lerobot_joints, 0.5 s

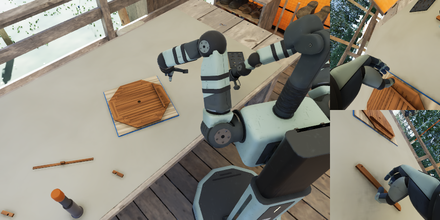R joints 116 15 51 108 23 8 -51, 473 30 21, 0 0 -100, 61 79 0, 13, tips 14 21 90, 14 57 92, 6 36 63, -8 34 56. L joints 149 -5 -36 114 -43 -5 -19, 504 293 149, 0 -1 -100, -98 22 0, 22, tips 12 -22 104, 18 -56 105, 4 -56 105, -11 -57 102. Torso joints 600. Base. Camera -352 469 994, 61 -10 -79, -20 -98 -4
{"right_j1.pos": 115.9, "right_j2.pos": 14.7, "right_j3.pos": 50.9, "right_j4.pos": 107.8, "right_j5.pos": 23.2, "right_j6.pos": 8.4, "right_j7.pos": -51.5, "right_grip.pos": 17, "right_thumb_x.pos": 14.1, "right_thumb_y.pos": 20.9, "right_thumb_z.pos": 90.5, "right_index_x.pos": 14.1, "right_index_y.pos": 57.5, "right_index_z.pos": 91.7, "right_middle_x.pos": 5.6, "right_middle_y.pos": 36.4, "right_middle_z.pos": 62.5, "right_ring_x.pos": -8.5, "right_ring_y.pos": 33.7, "right_ring_z.pos": 55.8, "left_j1.pos": 149.4, "left_j2.pos": -4.8, "left_j3.pos": -36.3, "left_j4.pos": 114.1, "left_j5.pos": -42.7, "left_j6.pos": -4.7, "left_j7.pos": -18.9, "left_grip.pos": 28, "left_thumb_x.pos": 12.4, "left_thumb_y.pos": -21.5, "left_thumb_z.pos": 104.5, "left_index_x.pos": 17.9, "left_index_y.pos": -56.2, "left_index_z.pos": 105.0, "left_middle_x.pos": 3.7, "left_middle_y.pos": -56.4, "left_middle_z.pos": 104.9, "left_ring_x.pos": -10.6, "left_ring_y.pos": -56.8, "left_ring_z.pos": 102.3, "t1.pos": 599.8, "forward.pos": 0.0, "left.pos": 0.0, "turn_left.pos": 0.0}

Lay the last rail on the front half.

{"right_j1.pos": 114.4, "right_j2.pos": 14.4, "right_j3.pos": 50.1, "right_j4.pos": 107.5, "right_j5.pos": 22.2, "right_j6.pos": 9.8, "right_j7.pos": -52.3, "right_grip.pos": 17, "right_thumb_x.pos": 14.2, "right_thumb_y.pos": 20.7, "right_thumb_z.pos": 90.6, "right_index_x.pos": 13.9, "right_index_y.pos": 57.6, "right_index_z.pos": 91.6, "right_middle_x.pos": 5.6, "right_middle_y.pos": 36.4, "right_middle_z.pos": 62.6, "right_ring_x.pos": -8.5, "right_ring_y.pos": 33.7, "right_ring_z.pos": 55.9, "left_j1.pos": 150.3, "left_j2.pos": -6.7, "left_j3.pos": -35.8, "left_j4.pos": 115.4, "left_j5.pos": -41.1, "left_j6.pos": -4.1, "left_j7.pos": -15.9, "left_grip.pos": 28, "left_thumb_x.pos": 12.3, "left_thumb_y.pos": -21.6, "left_thumb_z.pos": 104.5, "left_index_x.pos": 17.9, "left_index_y.pos": -56.2, "left_index_z.pos": 105.0, "left_middle_x.pos": 3.7, "left_middle_y.pos": -56.0, "left_middle_z.pos": 105.7, "left_ring_x.pos": -11.0, "left_ring_y.pos": -56.4, "left_ring_z.pos": 102.2, "t1.pos": 599.8, "forward.pos": 0.0, "left.pos": 0.0, "turn_left.pos": 0.0}
